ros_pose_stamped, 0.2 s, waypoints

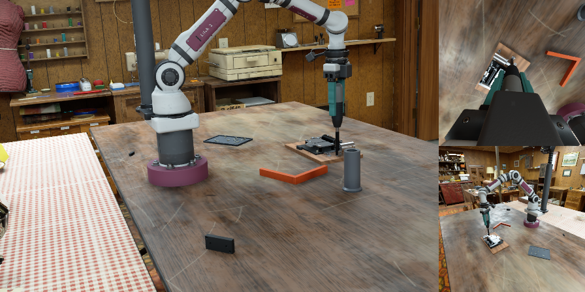R 465 -75 147, -1 1 -100, -88 -48 0, 33. Camera -315 -1402 450, 29 92 -25, 95 -32 -7
pose: {position: {x: 0.4655, y: -0.0747, z: 0.1471}, orientation: {x: -0.859, y: 0.512, z: 0.007, w: 0.004}}
gripper: {position: 0.0328}

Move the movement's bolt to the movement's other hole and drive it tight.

pose: {position: {x: 0.4656, y: -0.0746, z: 0.1463}, orientation: {x: -0.859, y: 0.512, z: 0.007, w: 0.005}}
gripper: {position: 0.0228}
